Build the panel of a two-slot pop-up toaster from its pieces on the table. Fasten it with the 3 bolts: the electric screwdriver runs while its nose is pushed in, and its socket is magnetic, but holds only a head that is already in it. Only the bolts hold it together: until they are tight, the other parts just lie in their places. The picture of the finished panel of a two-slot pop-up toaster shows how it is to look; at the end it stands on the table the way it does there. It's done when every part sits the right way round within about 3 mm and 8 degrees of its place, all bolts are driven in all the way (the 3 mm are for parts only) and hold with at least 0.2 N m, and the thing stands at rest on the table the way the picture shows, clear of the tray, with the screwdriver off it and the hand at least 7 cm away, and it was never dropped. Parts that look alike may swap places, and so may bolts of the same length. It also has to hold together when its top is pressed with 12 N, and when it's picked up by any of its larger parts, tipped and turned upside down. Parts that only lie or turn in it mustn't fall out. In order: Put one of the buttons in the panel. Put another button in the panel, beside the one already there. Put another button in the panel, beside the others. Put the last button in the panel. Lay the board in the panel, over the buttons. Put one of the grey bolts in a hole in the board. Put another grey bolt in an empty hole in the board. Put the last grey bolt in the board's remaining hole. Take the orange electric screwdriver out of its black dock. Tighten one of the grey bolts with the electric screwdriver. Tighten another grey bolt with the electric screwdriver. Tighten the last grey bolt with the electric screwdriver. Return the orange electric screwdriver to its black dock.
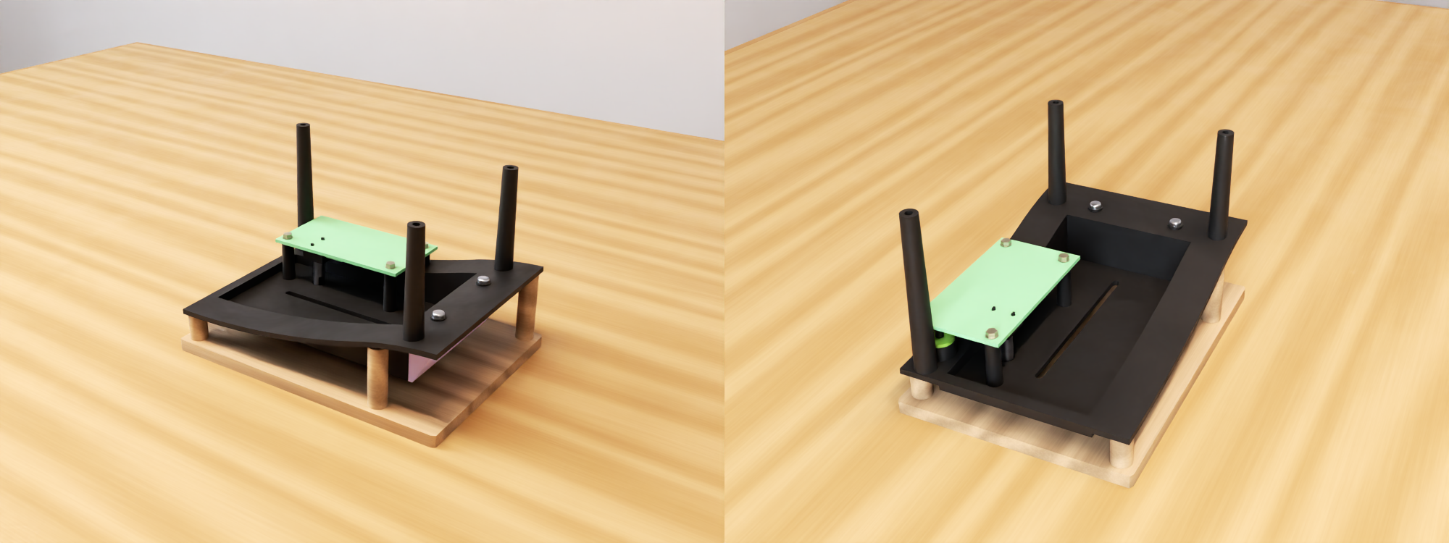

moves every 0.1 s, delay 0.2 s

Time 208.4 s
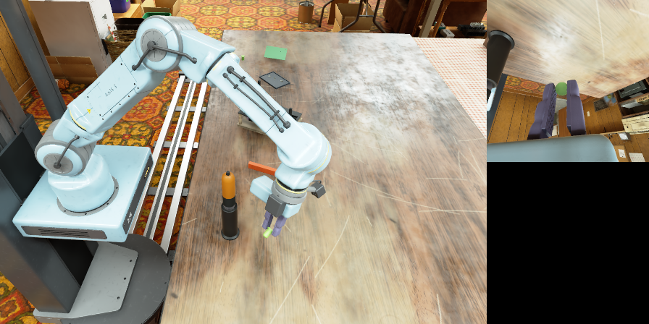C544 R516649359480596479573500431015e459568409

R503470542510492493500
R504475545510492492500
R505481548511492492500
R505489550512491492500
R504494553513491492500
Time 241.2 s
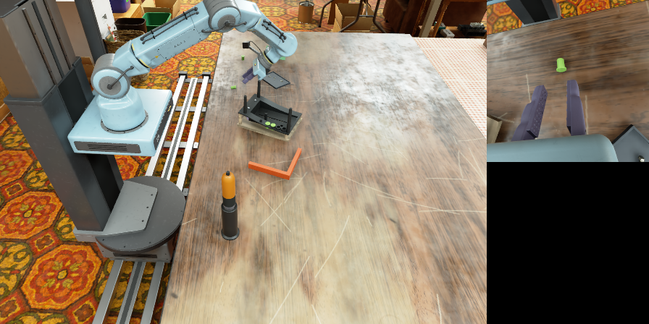C544 R499677557427568500499500600028e482597516

R491510500
R486514499
R485515499500499500500
R488513499
R491510500
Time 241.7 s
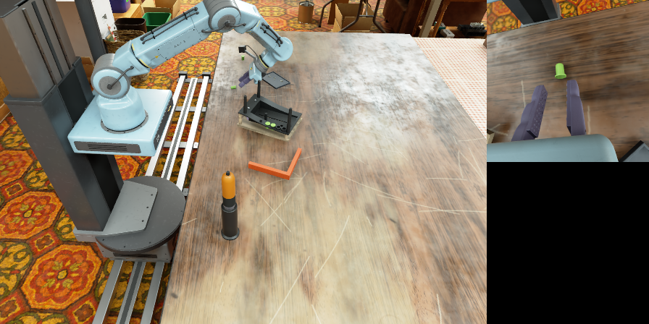C544 R494683557427568499499500600028e482597516

R494507500500500500488
R496504500
hold
hold
R501500500500500500494
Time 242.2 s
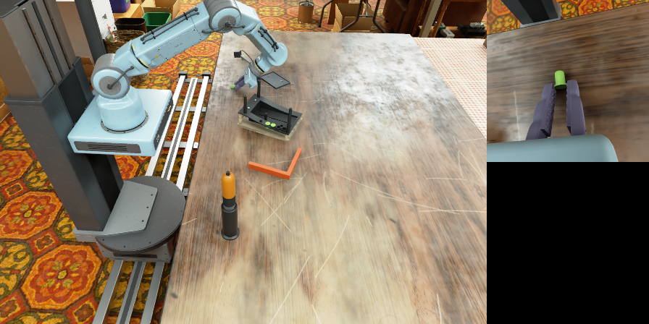C544 R491686557427568499498500600016e483597516

hold
R500500500500500500494
hold
hold
hold
hold
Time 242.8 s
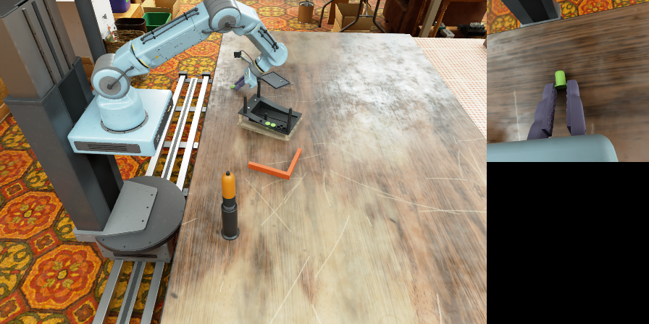C544 R491686557427568499498500600015e483597516

hold
hold
Re494495514
hold
hold
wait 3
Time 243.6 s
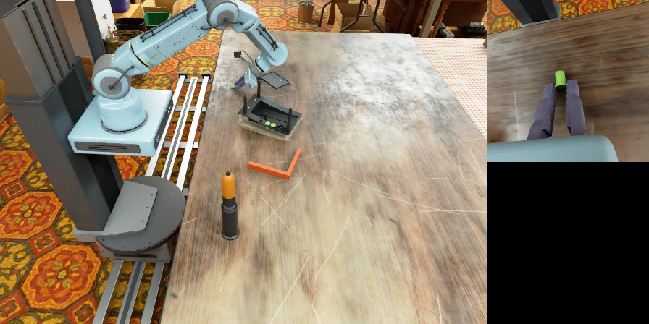C544 R491686557427568499498500600015e481596520

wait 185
R500498500
R500493500
R500485500
R500474499500500499500
R503467494500500496500
R508463485500499492500
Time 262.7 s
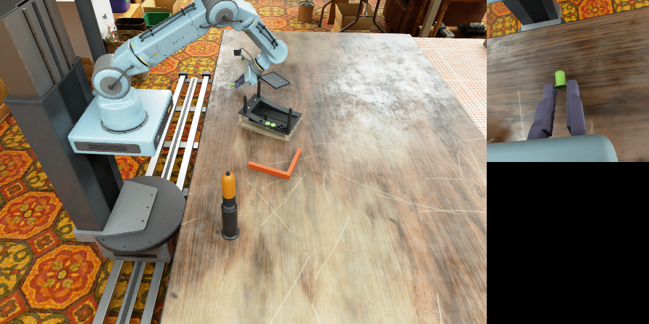C544 R491681557427568499498500600015e479592519

R512462477500499488500
R514462473500498485500
R514464472500498484500
R513466471501499484500
R513470467501498482500
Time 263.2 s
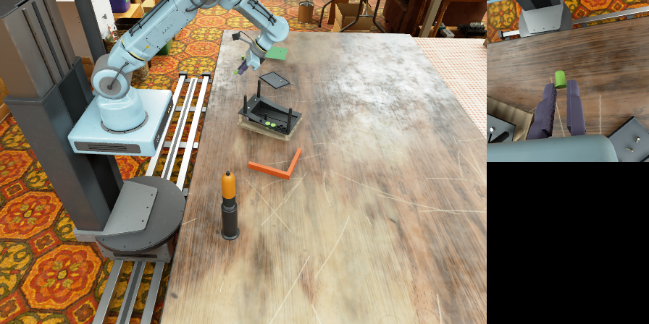C544 R496661546443582498496500600015e466573511

R515476461501498479500
R518483457502498477500
R521490455502498476500
R524495455502498475500
R524499454502498475500
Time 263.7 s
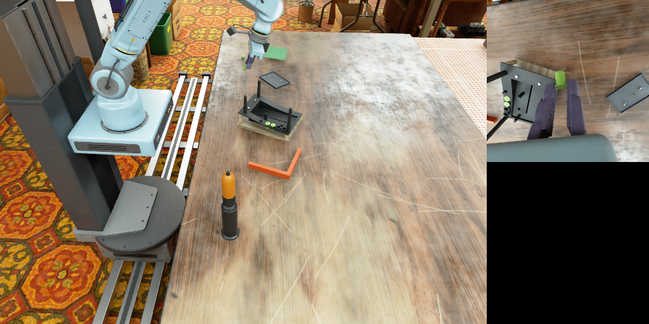C544 R505648526477597500493498600015e448557500

R524504454502498475500
R523511455503498475500
R521516456503498476500
R520520457503499477500
R519523460503499479500
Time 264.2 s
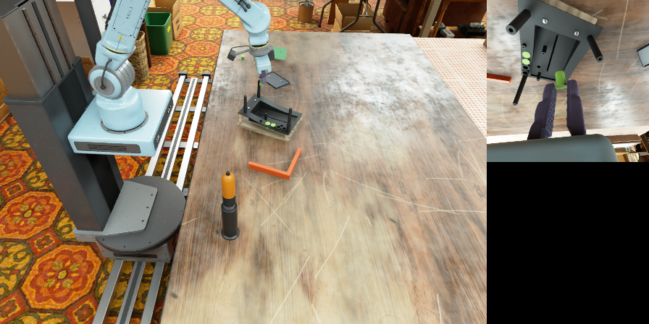C544 R518651501523597505488498599015e440553489

R518526465503499482500
R515528473503499486500
R511530483502500492500
R508529491
R505521495
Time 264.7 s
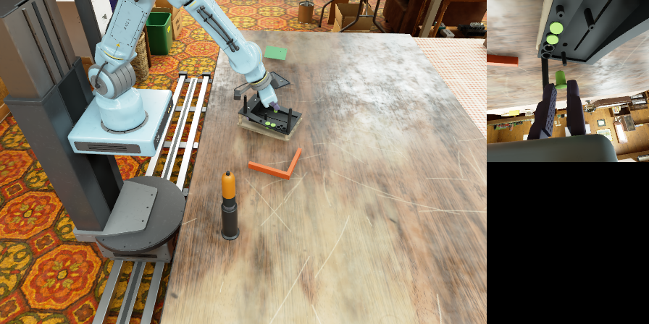C544 R527664482553584510485498599015e447561472

R502512497
hold
R500502500
hold
hold
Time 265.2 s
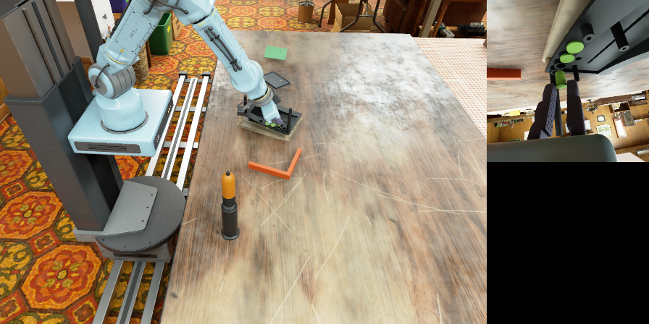C544 R529671480554584510485498599015e451564470

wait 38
R500501500
R500502502501499500500
R500504502
R500505500
R500506501
R500506500
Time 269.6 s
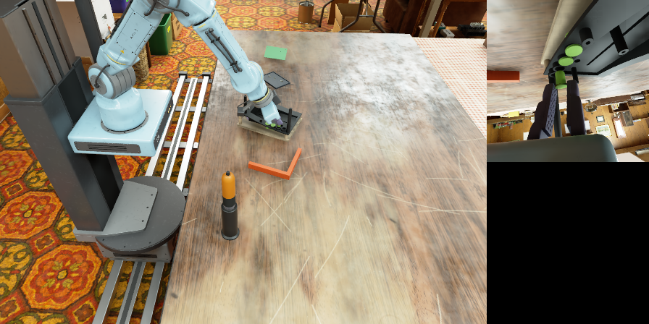C544 R529673481553584511485497599015e452566468

R500506500
R500505500
R501505500
R500505500
hold
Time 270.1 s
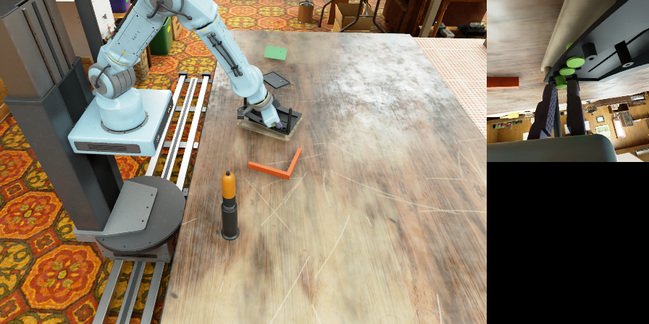C544 R529676481553584511485497599015e454567468

R500501500
hold
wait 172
R500500500500500500515
R500500500500500500504
hold
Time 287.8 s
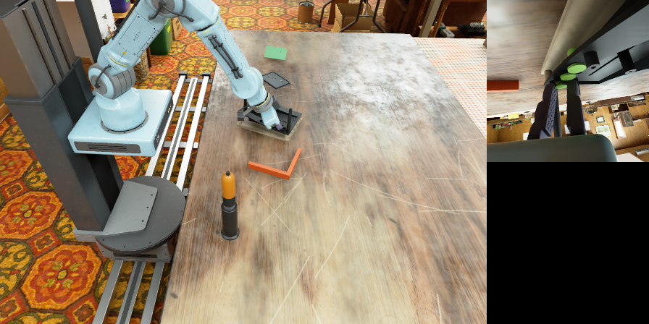C544 R529677481553584511485497599017e455568468

R499497500
R498493500
R495483502500501501500
R492473504500501501509
R491468514499503503500
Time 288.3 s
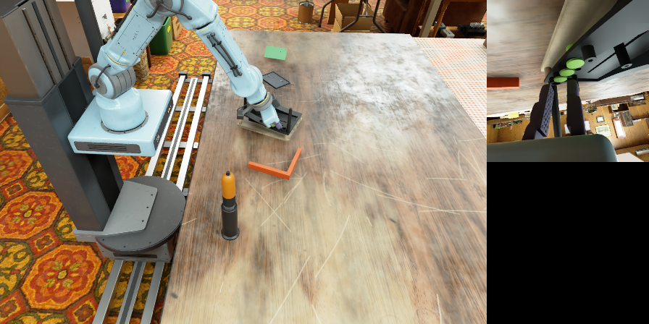C544 R528673481553584511485497599019e452565469

R492471528499507507500e485477544
R493474541499510509500e489481550
R493477542499512510500
R494479543500512511500
R494480547500512512500
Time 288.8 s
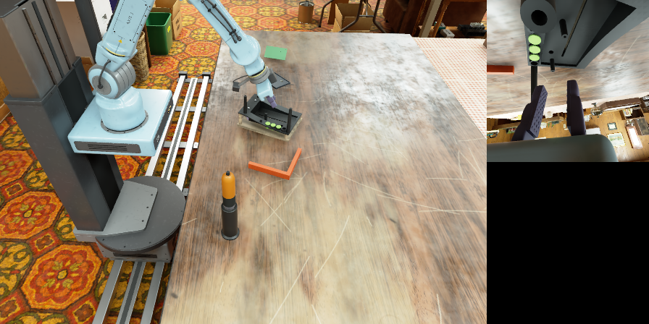C544 R523658496544590503499497600028e444555490

R493482548500513512500
R493484549501513512500
R491486549502513512500
R490490549503513512500
R490493550504514513500
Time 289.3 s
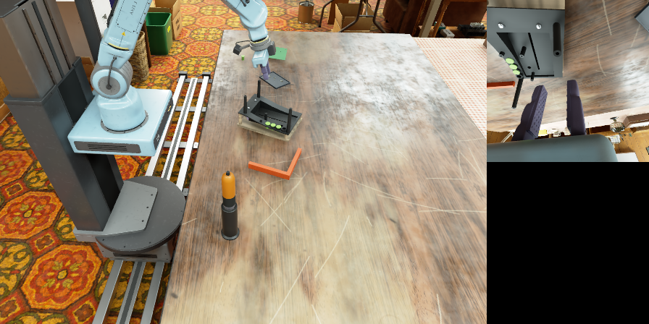C544 R519648522523597497524498597028e442553507

R491495551505514513500
R492497552505514512500
R492500552506514512500
R493503553507514511500
R492503554507514511500
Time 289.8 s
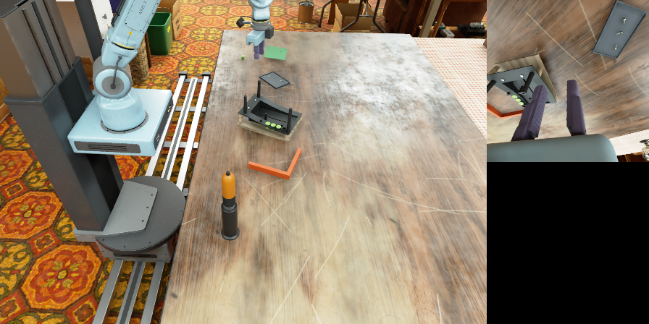C544 R514646550499600502550498587028e448559519

R492505556507514511500
R492509554508514510500
R492513552509514509500
R492515549510514509500
R492517548510514508500
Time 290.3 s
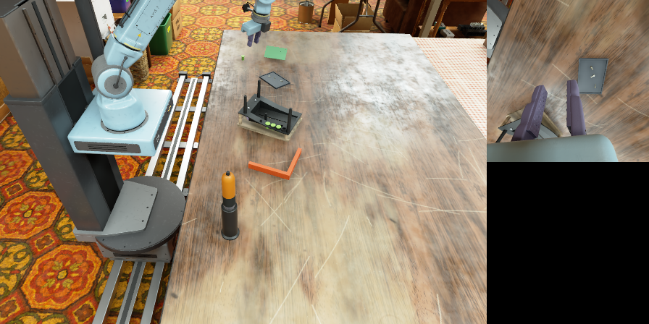C544 R509650580483597518571500570028e455568530

R493518547510514507500
R492520547510513507500
R494522543509512506500
R494525535508509504500e511518510
R495528523505505501500
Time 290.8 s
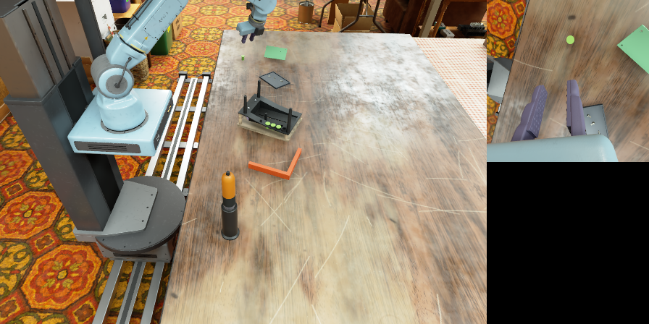C544 R505660605476589539587501550028e461578539

R497527512
R498521508
R499513504
R499506501
hold
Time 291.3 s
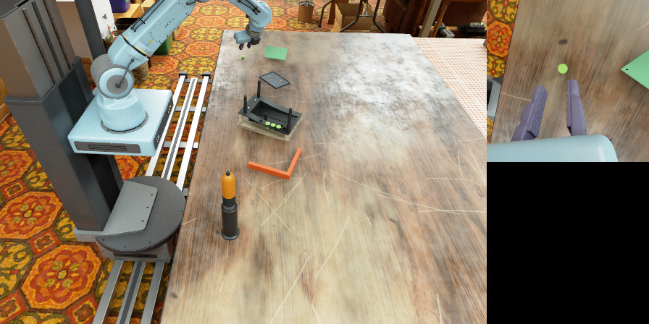C544 R503672613477587544589500546028e464585543

hold
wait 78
R500501500
R500505502
R499510504
R497517507
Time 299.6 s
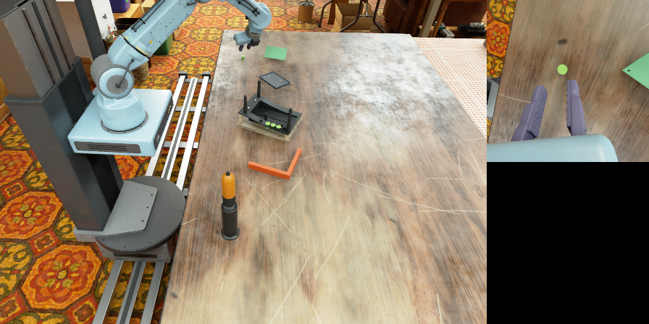C544 R503673613477587544589500546028e464585543

R496522509
R496521508
R497515506
R497508503
R498504501500501500488
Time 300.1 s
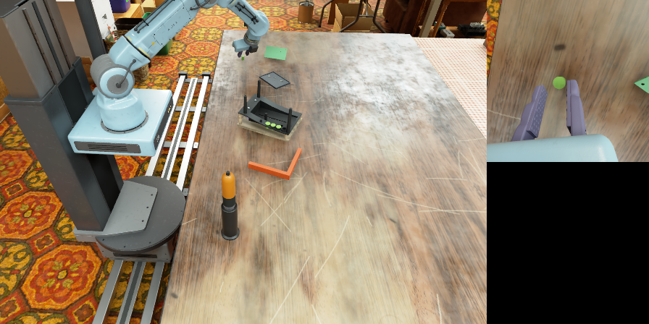C544 R501682617477587544589500546028e466591547

R498502500
hold
hold
R500500500500500500493
R500500500500500500495
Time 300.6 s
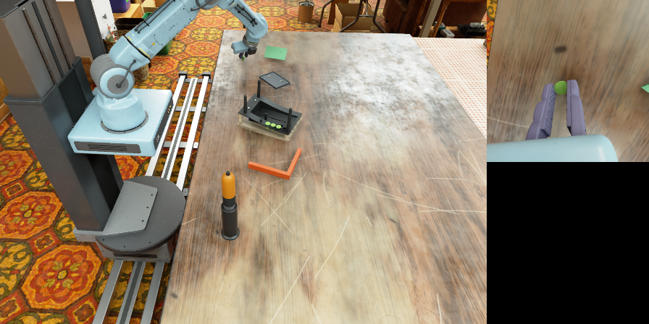C544 R500684617477587544589500546016e466591547

R501500500500500500494
hold
R500500500
hold
hold
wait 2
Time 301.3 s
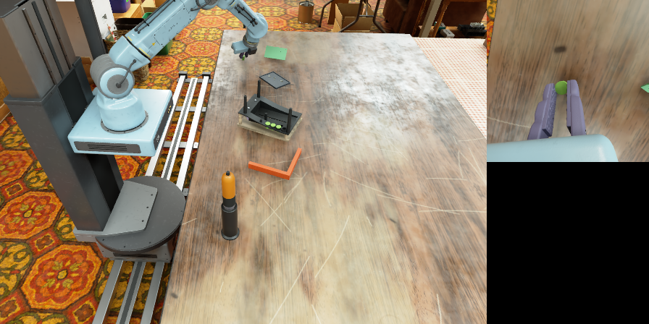C544 R500684617477587544589500546015e466591547

hold
hold
hold
hold
hold
Re496499505
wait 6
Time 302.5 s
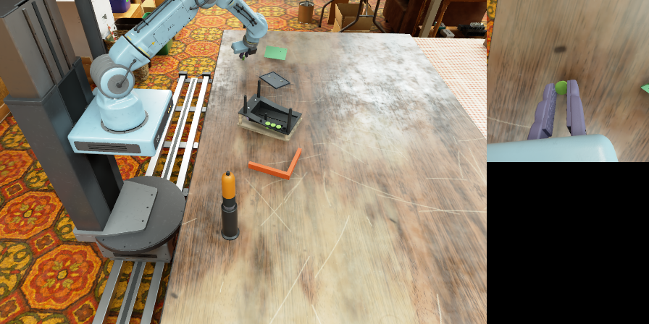C544 R500684617477587544589500546015e465591548

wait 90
R500499500
R500495500
R500489499
R500479497500498500500
R501469494500495500500
R504465482500486500500
R506467468500476500500
